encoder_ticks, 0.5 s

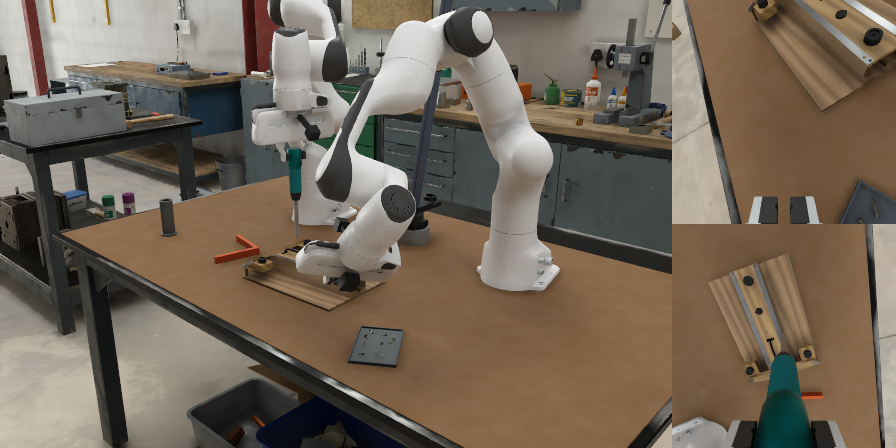R joints 45 -5 -2 124 0 60 -33, 444 -9 334, 1 1 -100, 97 -26 1, 35. L joints 45 27 -45 126 71 67 12, 573 244 133, -7 -66 -75, -87 41 -28, 8. Camera 1456 1135 686, -67 -67 -33, -70 71 -1
2559,1992,2020,3461,2045,2734,1678,35,2562,2357,1531,3478,2851,2815,2181,8

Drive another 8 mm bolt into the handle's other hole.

2558,1936,2025,3591,2044,2664,1684,0,2768,2385,1391,3546,2598,2529,2235,9
